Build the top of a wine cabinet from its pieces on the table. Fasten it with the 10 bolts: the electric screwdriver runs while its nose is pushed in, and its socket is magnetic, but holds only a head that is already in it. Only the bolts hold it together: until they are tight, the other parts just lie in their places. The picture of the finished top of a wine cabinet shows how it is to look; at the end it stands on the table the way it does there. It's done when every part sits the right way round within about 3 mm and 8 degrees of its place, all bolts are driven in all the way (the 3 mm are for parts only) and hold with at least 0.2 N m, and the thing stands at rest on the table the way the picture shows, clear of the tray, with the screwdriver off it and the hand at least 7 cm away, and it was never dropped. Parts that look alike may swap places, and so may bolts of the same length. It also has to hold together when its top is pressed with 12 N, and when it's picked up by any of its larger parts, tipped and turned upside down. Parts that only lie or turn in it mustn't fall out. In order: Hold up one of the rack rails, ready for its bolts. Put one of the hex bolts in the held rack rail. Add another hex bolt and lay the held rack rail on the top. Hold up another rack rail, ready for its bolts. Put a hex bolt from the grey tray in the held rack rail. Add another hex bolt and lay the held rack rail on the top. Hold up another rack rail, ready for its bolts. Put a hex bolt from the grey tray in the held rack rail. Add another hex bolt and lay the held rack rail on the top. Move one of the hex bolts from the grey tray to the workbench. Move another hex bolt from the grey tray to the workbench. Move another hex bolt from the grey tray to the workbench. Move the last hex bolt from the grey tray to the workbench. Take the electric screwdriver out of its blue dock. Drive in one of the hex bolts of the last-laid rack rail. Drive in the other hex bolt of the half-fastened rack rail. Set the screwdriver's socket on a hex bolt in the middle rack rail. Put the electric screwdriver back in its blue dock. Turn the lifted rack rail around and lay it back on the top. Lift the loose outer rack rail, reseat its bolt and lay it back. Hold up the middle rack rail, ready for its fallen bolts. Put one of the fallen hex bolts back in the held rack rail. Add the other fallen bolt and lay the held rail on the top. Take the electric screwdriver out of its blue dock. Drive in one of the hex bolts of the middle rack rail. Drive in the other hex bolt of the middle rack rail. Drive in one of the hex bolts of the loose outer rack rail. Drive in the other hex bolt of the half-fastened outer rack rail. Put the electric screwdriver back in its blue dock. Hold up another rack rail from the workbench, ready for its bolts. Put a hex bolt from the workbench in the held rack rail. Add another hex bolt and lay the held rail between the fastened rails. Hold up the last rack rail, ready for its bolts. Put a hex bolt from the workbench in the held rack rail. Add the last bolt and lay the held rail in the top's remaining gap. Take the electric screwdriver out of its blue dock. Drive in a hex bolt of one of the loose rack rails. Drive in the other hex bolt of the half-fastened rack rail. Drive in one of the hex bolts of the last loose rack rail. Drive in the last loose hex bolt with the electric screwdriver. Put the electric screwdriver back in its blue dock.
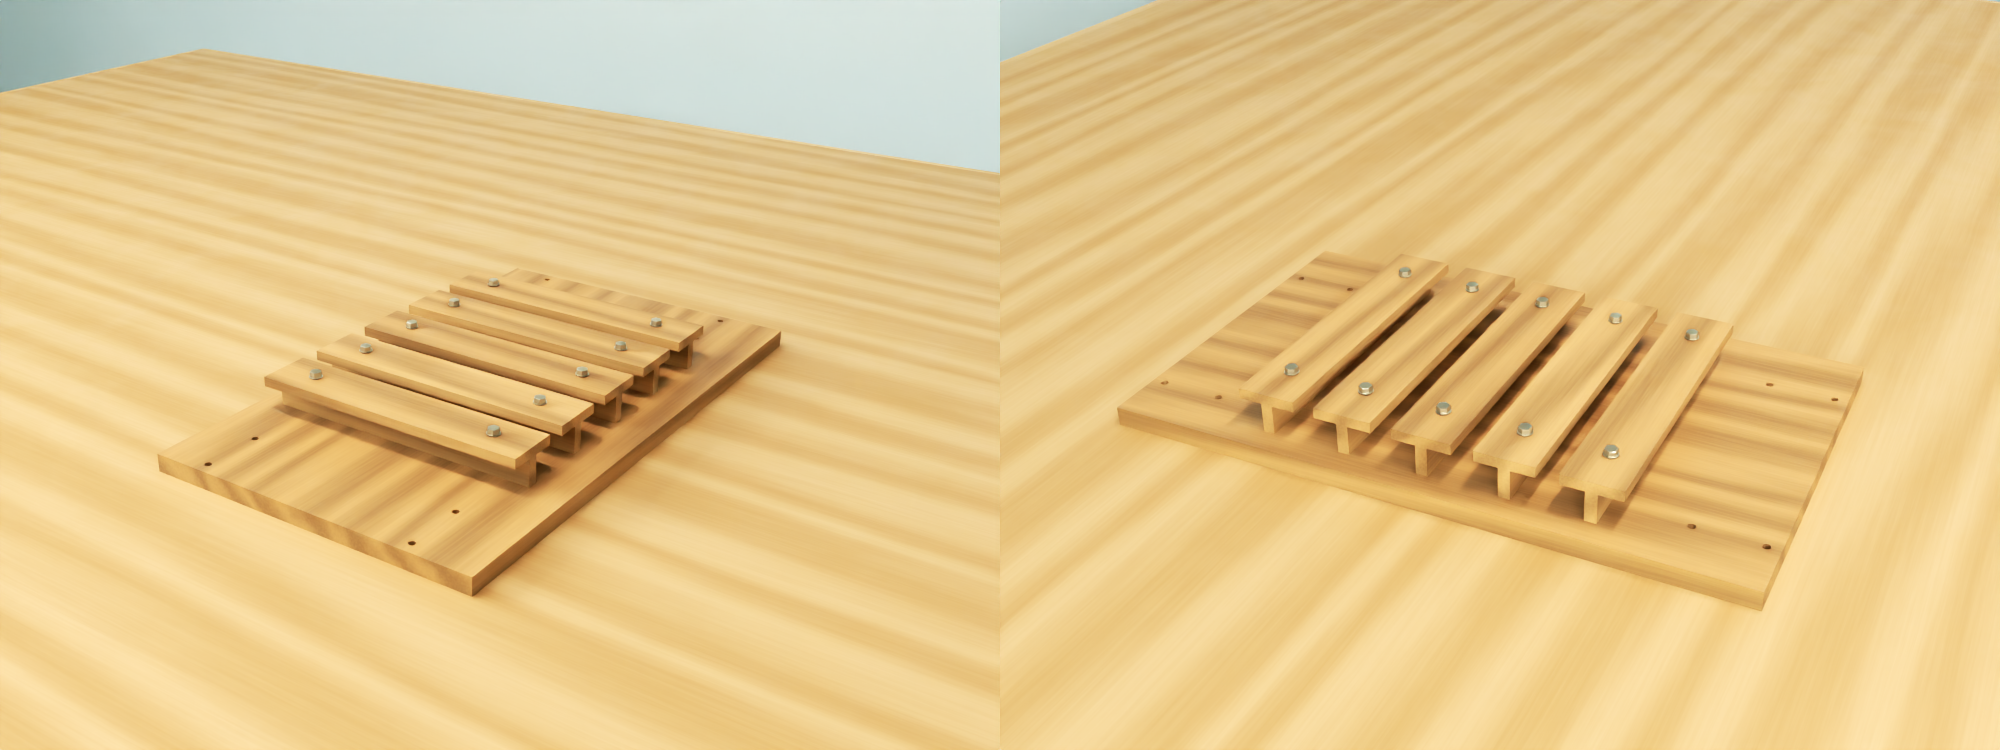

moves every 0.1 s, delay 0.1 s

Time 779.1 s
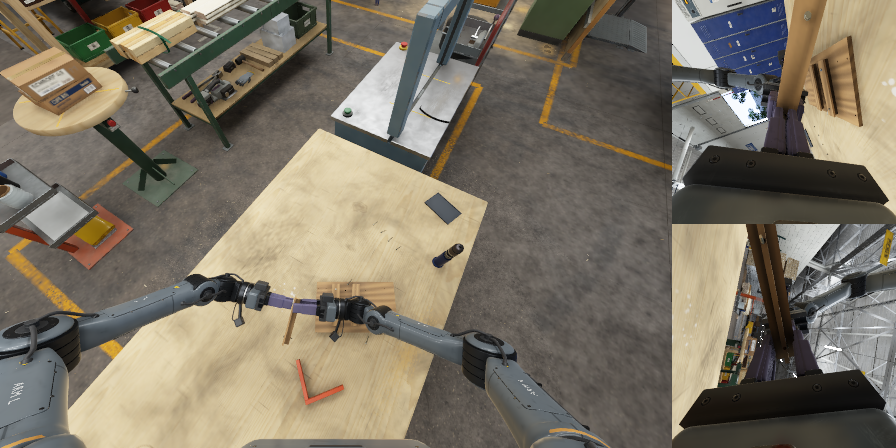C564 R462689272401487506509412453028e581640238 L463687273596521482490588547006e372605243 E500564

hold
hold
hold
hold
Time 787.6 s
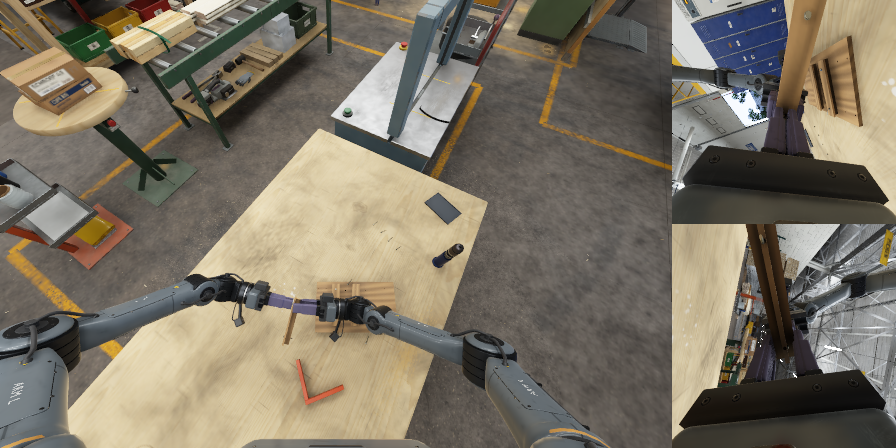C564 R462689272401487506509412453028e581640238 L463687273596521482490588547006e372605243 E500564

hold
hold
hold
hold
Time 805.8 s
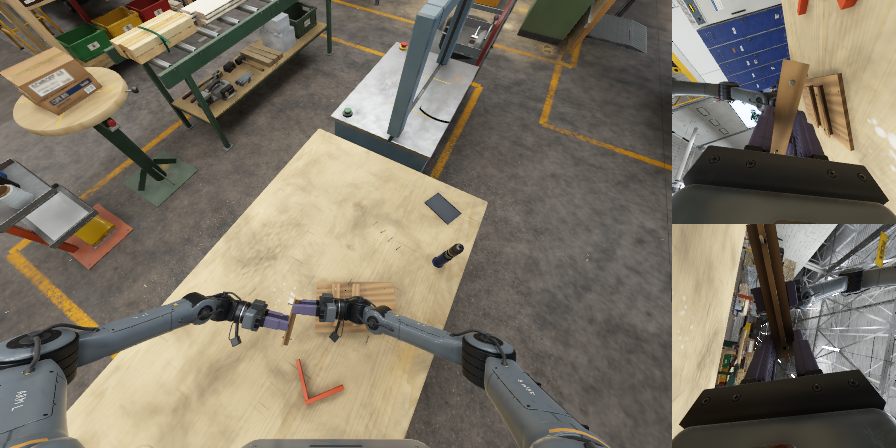C564 R462688272401485505511413453028e581640238 L461694259596519480492588546028e371607238 E500564

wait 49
R500500500500500500515
R500500500500500500510
hold
hold
hold
hold
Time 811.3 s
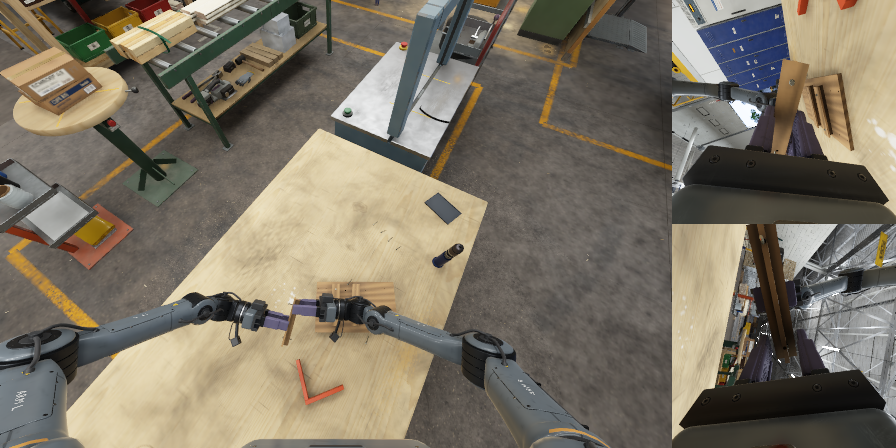C564 R462688272401485505511413453038e581640238 L461694259596519480492588546028e371607238 E500564

hold
R501500500
R502500500500500500476
R504501499500501500500
R505502497
R506503496499504500500
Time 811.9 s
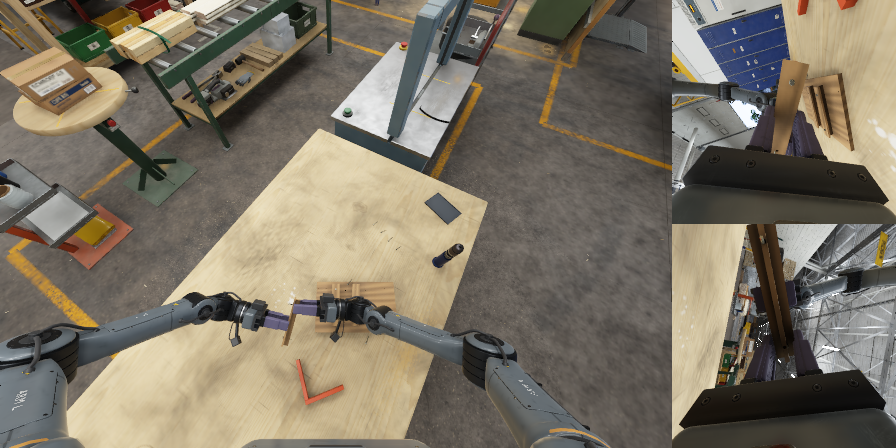C564 R462688271401485505511413452028e582640237 L461694259596519479493588546028e371608239 E500564

R507505494499506501500
R507506492499507501500
R507507490498507501500
R506506491498505500500
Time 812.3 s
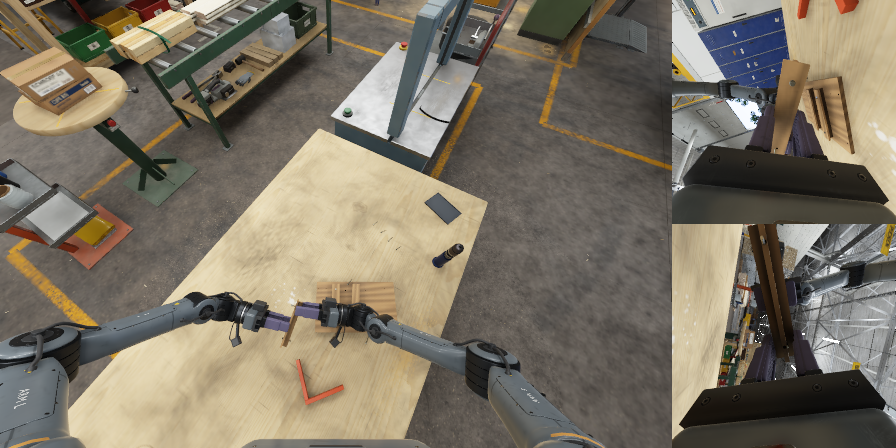C564 R464689270403483515508412453028e583643230 L461694258596519478492588546028e371608239 E500564

R504506492498503499500
R502505494499501499500
hold
hold
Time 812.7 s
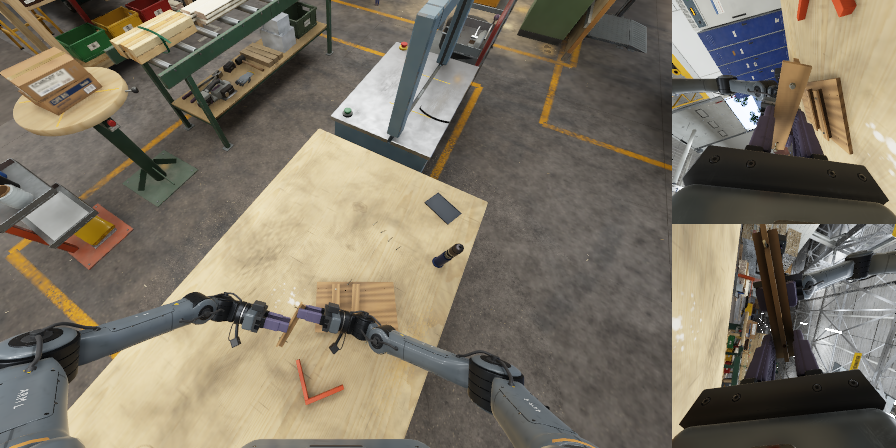C564 R466690269404483521506412454028e584643227 L460694258596520479492589546028e371607239 E500564

hold
hold
hold
R499502495
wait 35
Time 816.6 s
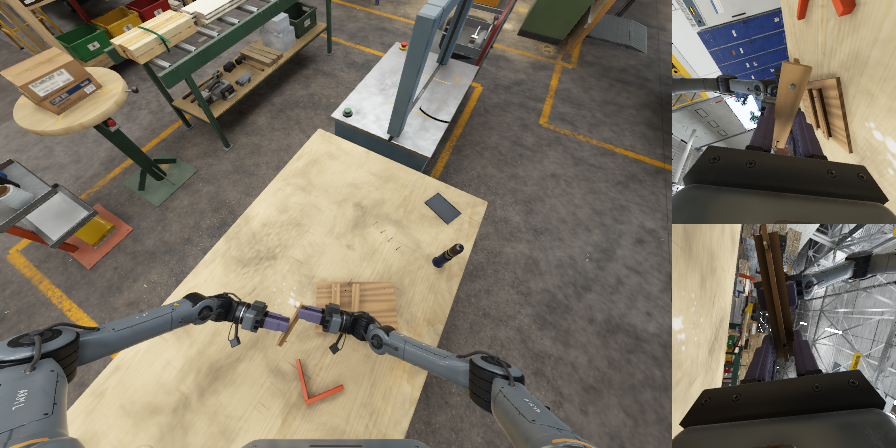C564 R466690269404483521505412453028e584643227 L460694258596520479492588546028e371607239 E500564

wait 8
R498501497
R497501498
R495500499
R494499499
R494499499
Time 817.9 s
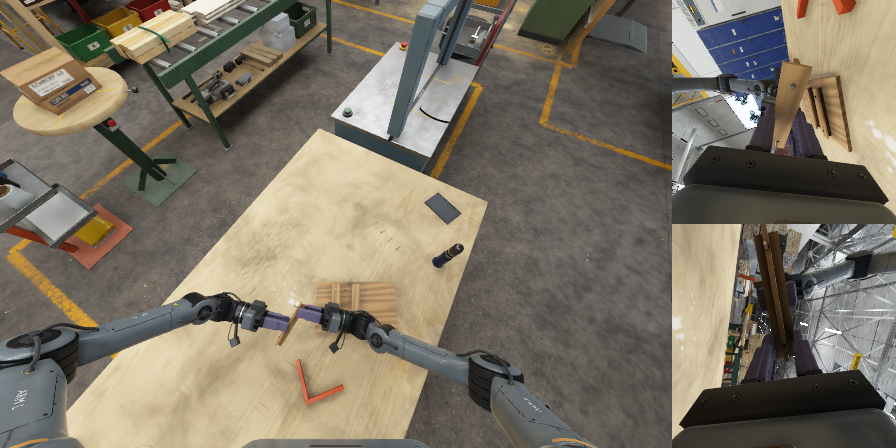C564 R465690270404483521505412453028e583643227 L460694258596519480492588546028e371607238 E500564

R494499500
R493498501
R493498501
R493498501
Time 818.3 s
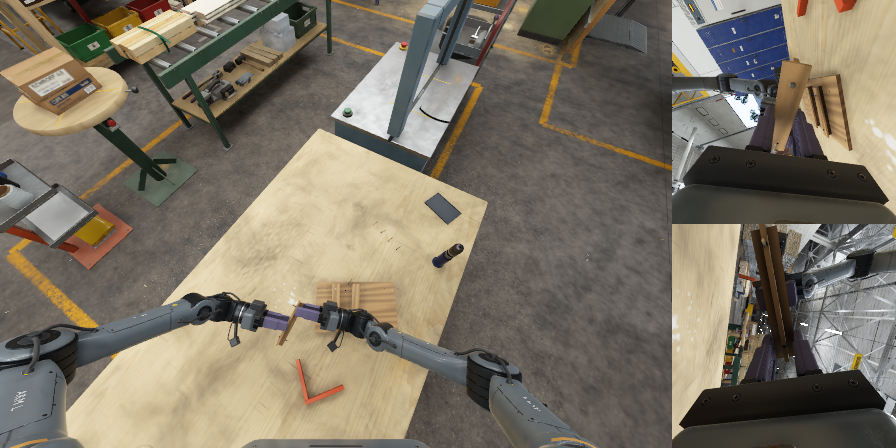C564 R464689271404483520506412454028e583643228 L460694259596519480492588546028e371607238 E500564

R494498501
R494497502
R494497502
R494497503
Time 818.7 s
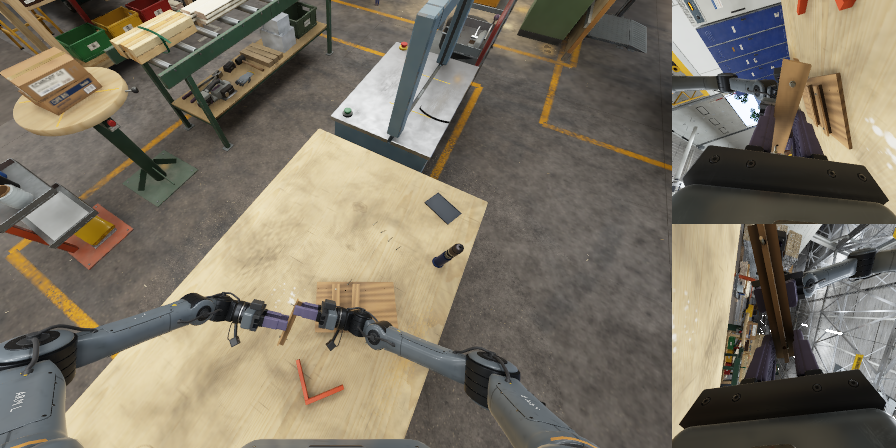C564 R463689271403484520505412454028e582643229 L460694259596519481492588546028e371607238 E500564

hold
R496498501500501501500
hold
hold
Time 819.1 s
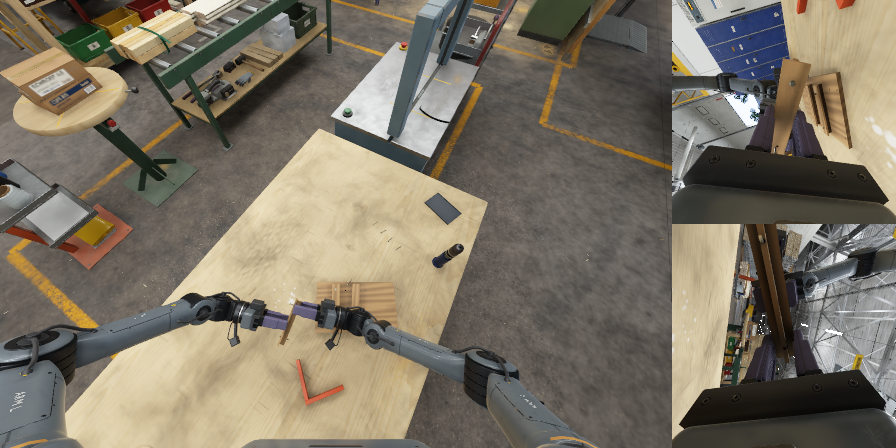C564 R462689271403484520505412454028e582643229 L460694259596519481492588546028e371607238 E500564

hold
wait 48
R497498501500500500515
R497498501500500500512
hold
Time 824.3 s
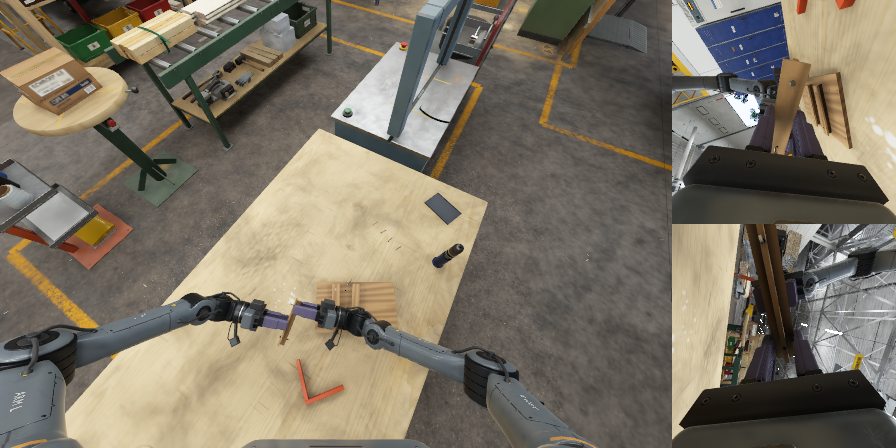C564 R462689272403484520505412454028e582643229 L460694259596519481492588546028e371607238 E500564

hold
hold
hold
hold
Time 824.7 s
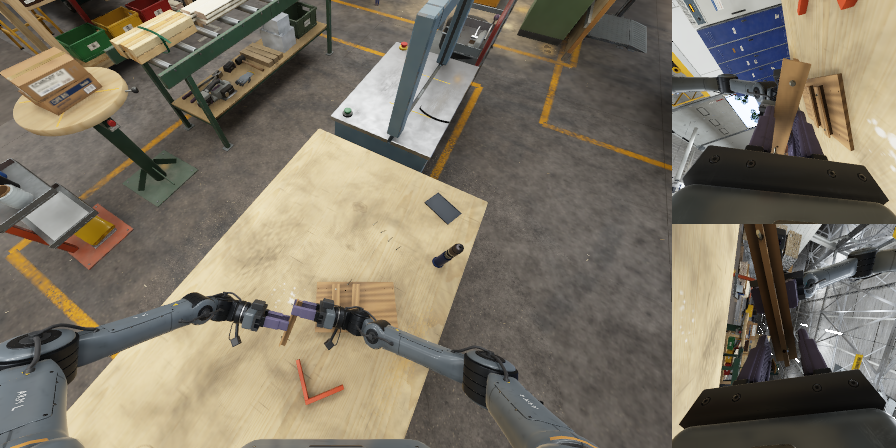C564 R462688272403484520505412454040e581643229 L461694259596519480492588546028e371607238 E500564

hold
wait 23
R502500499
R504501498
R506502497
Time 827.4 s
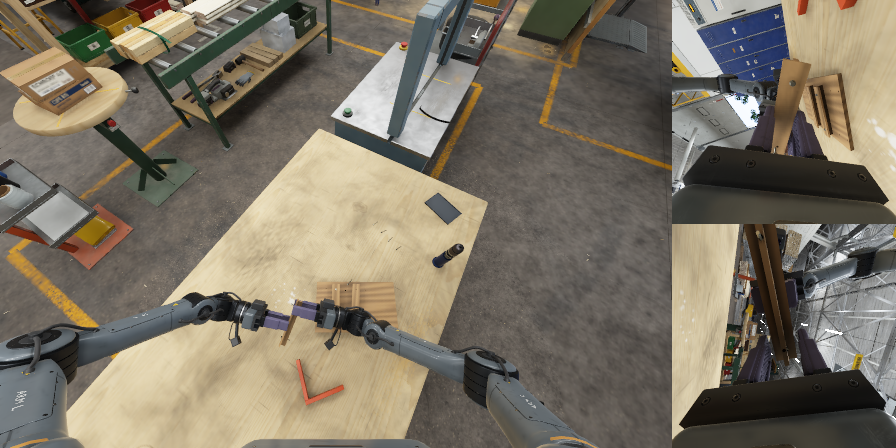C564 R463688271403484520505412454040e582643229 L461694259596519480492588546028e371607238 E500564

R507502496500501501500
R507503495499503501500
R505504493499504501500
R504504493500505502500
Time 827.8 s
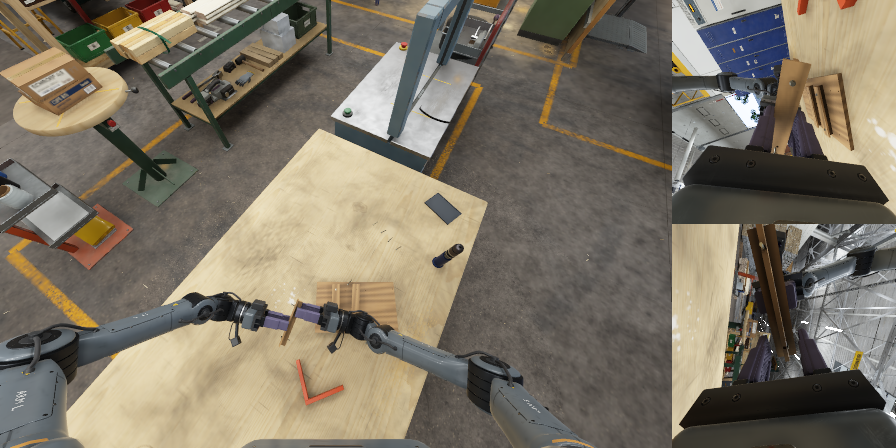C564 R465690269404483524505411454040e583644225 L461694259596519480492588546028e371607238 E500564

R504504494500505502500
R504503494499504502500
R503502495
R501502497500501500500
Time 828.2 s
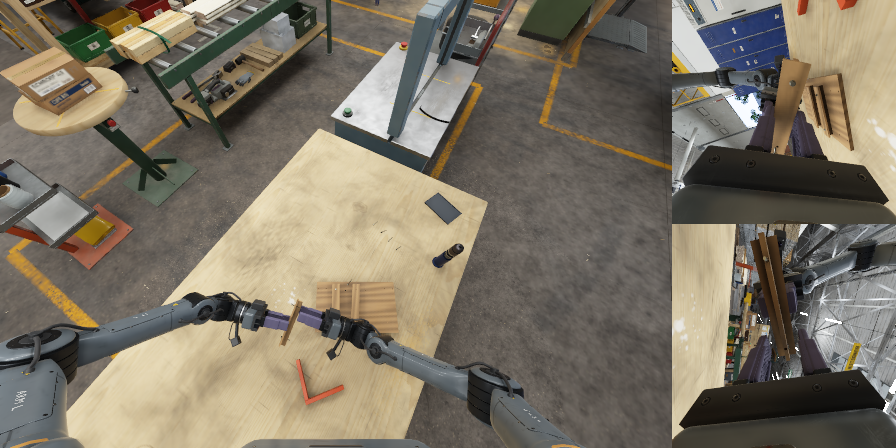C564 R467691267406480529505411455040e582645220 L461694259596519480492588546028e371607238 E500564

R500501500500501500500
hold
hold
R501500500500500500474
hold
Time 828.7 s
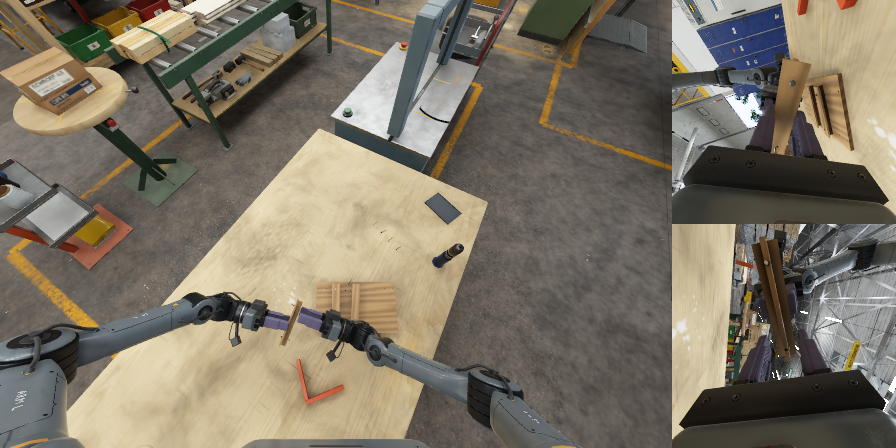C564 R467691267407480530504411455040e582645220 L461694259596519480492588546028e371607238 E500564

R500500500
hold
hold
hold
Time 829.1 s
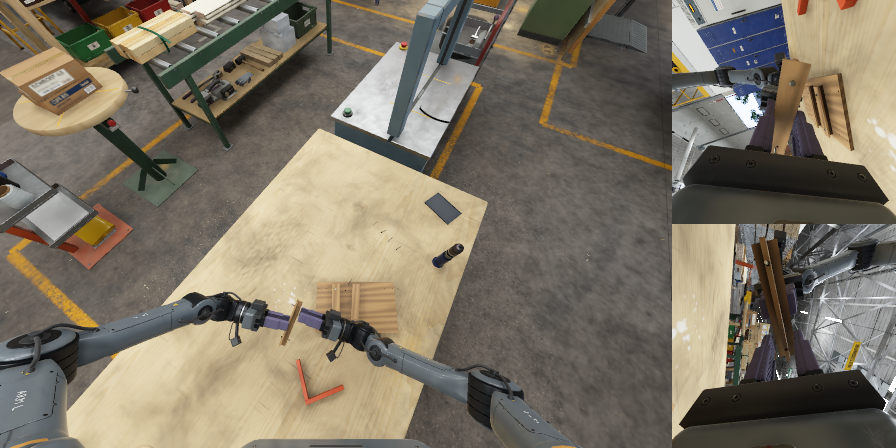C564 R467691267407480530504411455014e582645220 L461694259596519480492588546028e371607238 E500564

hold
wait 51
R498499501
R497499501
R495499502
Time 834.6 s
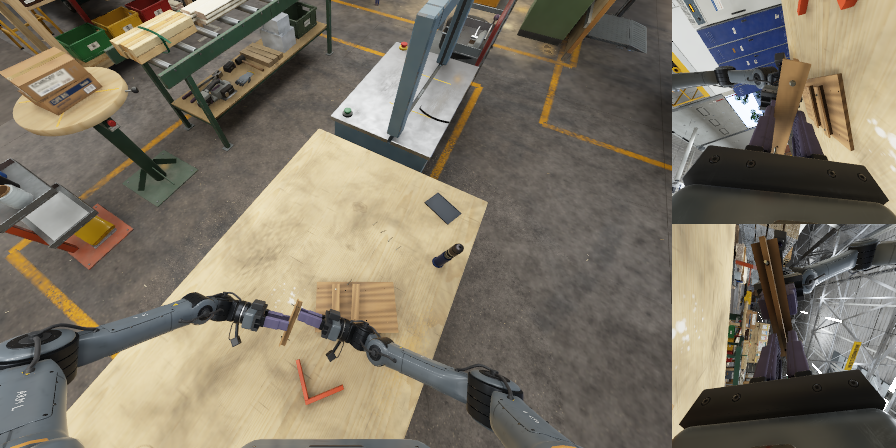C564 R466691267407480530504411455014e582645220 L461694259596519480492588546028e371607238 E500564

R494499502
R494498502
R495498502
R495499502
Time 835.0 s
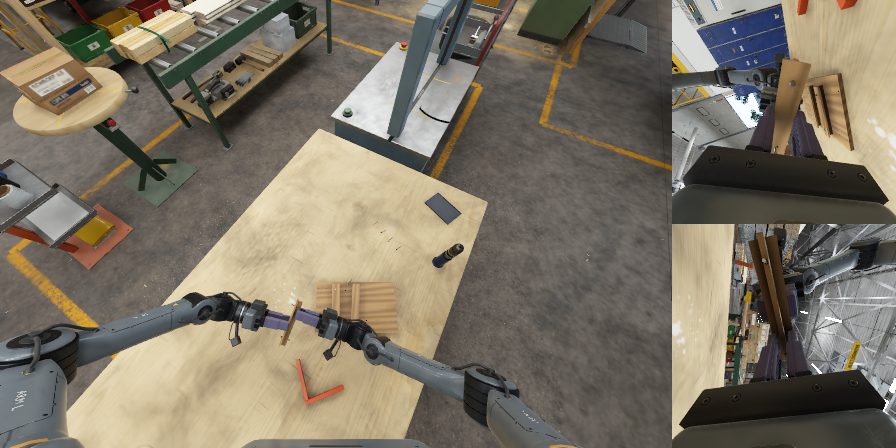C564 R464690268407480530504411455014e580646221 L461694259596519480492588546028e371607238 E500564

R496500501
hold
hold
R500500500
hold
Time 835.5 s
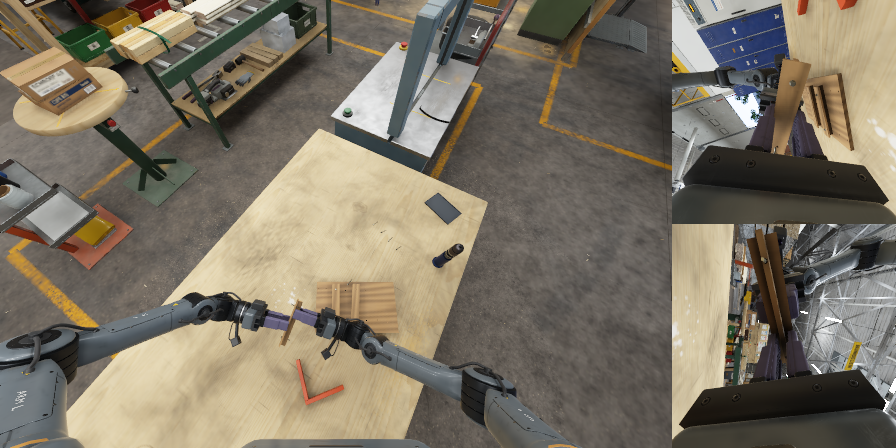C564 R463690268407480530504411455014e579646221 L461694259596519480492588546028e371607238 E500564

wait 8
R500500500500500500486
hold
hold
hold
hold
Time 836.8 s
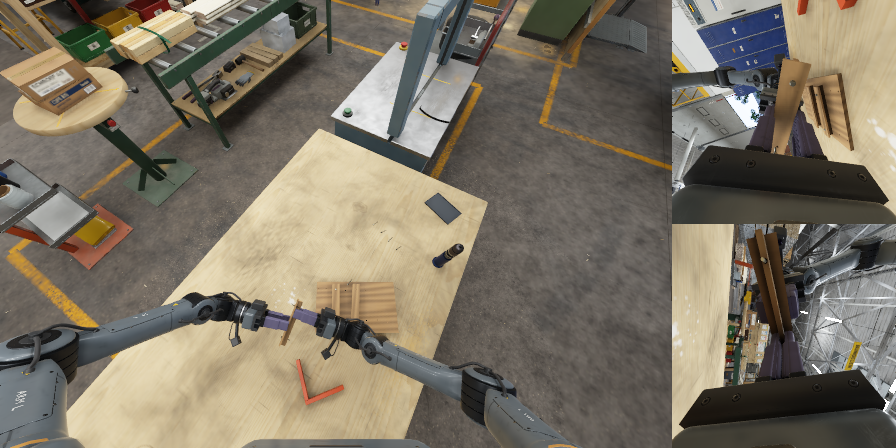C564 R463690268407480530504411455005e579646221 L461694259596519480492588546028e371607238 E500564

hold
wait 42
L500500500500500499515
hold
hold
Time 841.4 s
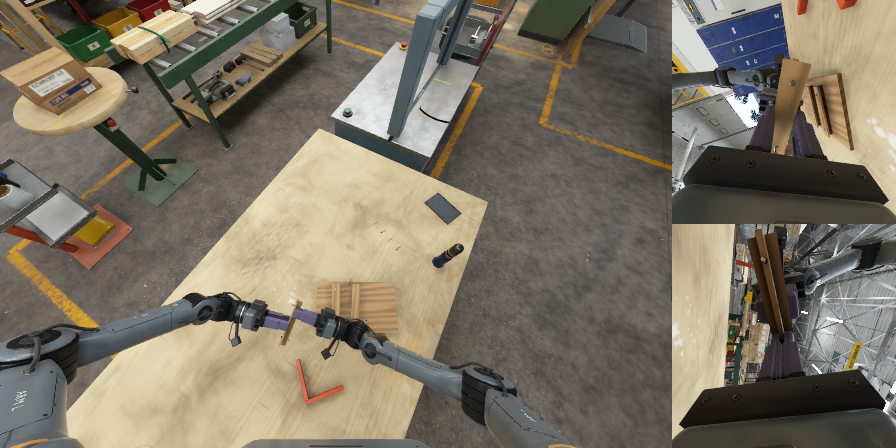C564 R463690268407481530504411455005e580646221 L461694259596519481492588547028e371608238 E500564

hold
hold
hold
hold
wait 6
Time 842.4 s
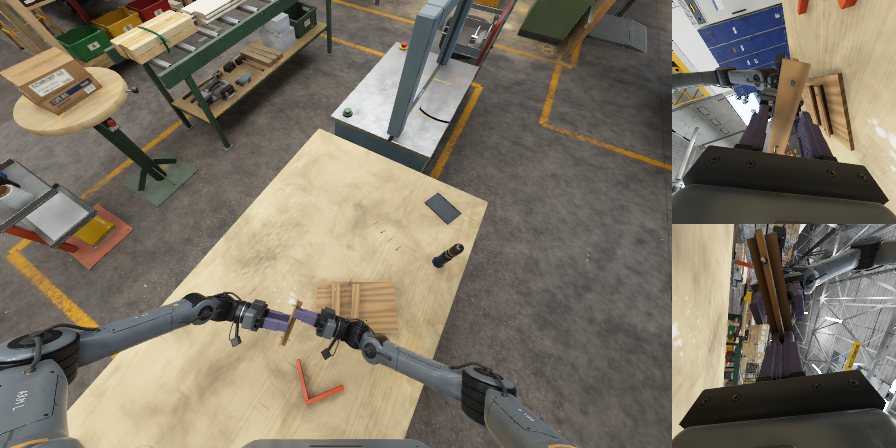C564 R463690268407480530504411455005e579646221 L461694259596518480493588547043e371608238 E500564

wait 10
L497499501
L493498502
L488497503
L487496505500501500471
L490496507
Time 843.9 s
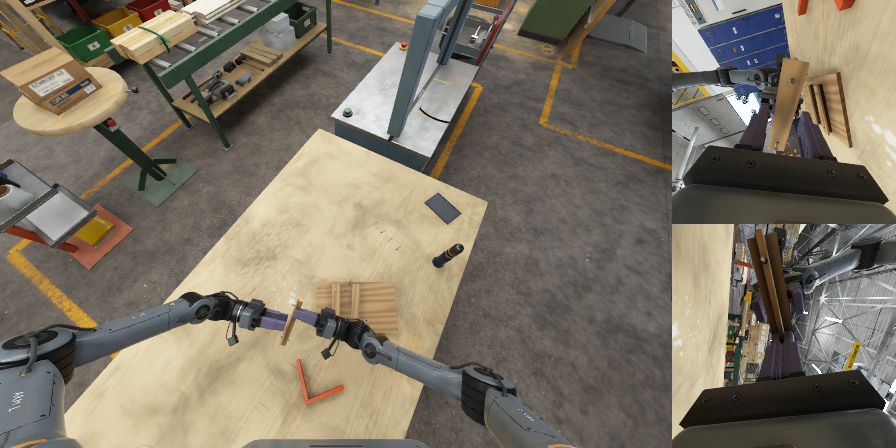C564 R463690268407480530504411455005e579646221 L457693260596518480493588547043e370606238 E500564

L495495508499501501500
L501494510499502501500
L505493513500503501500
L506494513500503502500
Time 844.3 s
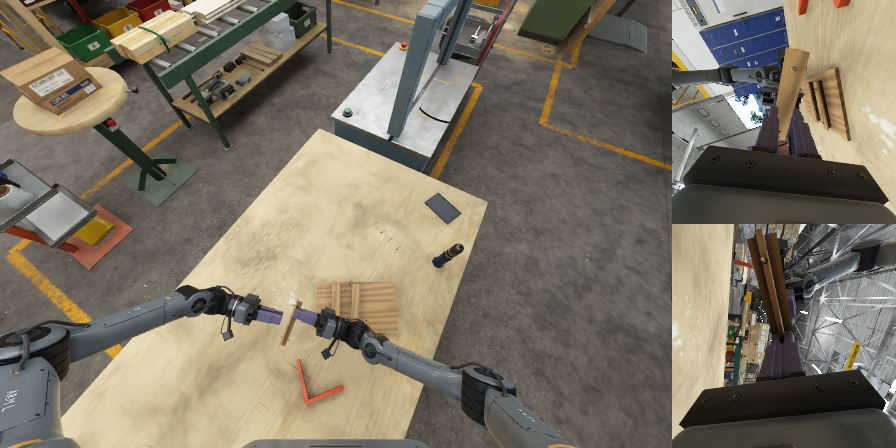C564 R463690268407480530504411455005e579646221 L456690264596519478493589546014e370604241 E500564

L506494513500502502500
L506493513500502501500
L506493512500503501500e505494514
L506493513500503501500
